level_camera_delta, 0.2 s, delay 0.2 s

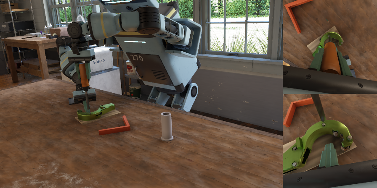R -299 483 1310, 23 64 -73, -95 -1 -31, 0. L -280 289 1257, 1 100 -1, -96 1 27, 32. Base. Camera 1264, -2 30 95, 100 7 0

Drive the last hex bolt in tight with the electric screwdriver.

R500508502502500500500 L447493532500500500468 B500500500
